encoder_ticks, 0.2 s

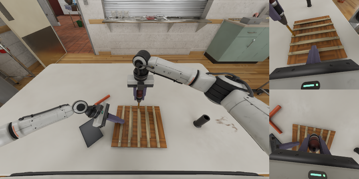R joints 74 14 -76 83 -107 97 -114, 482 -29 145, 0 0 -100, 1 -100 0, 37. L joints 39 53 -71 104 96 -45 -61, 378 80 33, 0 -72 -70, -100 1 -1, 0. Torso joints 385. Base. Head 0 48. Camera 147 0 593, 67 0 -74, 0 -100 0
2890,2202,1179,2991,832,3155,751,37,2497,2649,1243,3236,3138,1534,1351,0,385,0,0,2048,2047,2594

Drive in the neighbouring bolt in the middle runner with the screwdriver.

2885,2202,1175,2986,829,3151,748,0,2497,2645,1238,3229,3131,1530,1355,0,384,0,0,2048,2047,2594
